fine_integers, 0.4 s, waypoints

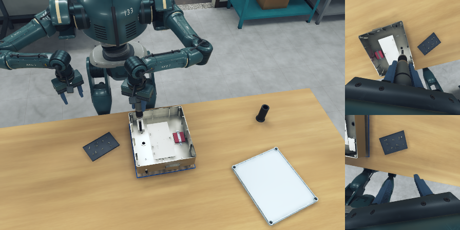R 325 -216 1024, -1 0 -100, 43 -90 0, 60. L 469 48 1082, 1 1 -100, -50 -87 -1, 30. Base. Camera 1213 -8 1978, -60 16 -79, 20 98 4
32506,-21564,102390,-30629,-6840,71,5998,46937,4829,108154,-30286,8057,-80,2995,0,0,0

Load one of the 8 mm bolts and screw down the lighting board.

32522,-21476,102294,-30633,-6844,63,4898,46894,4821,108246,-30239,8083,-18,0,-7,-1,-1
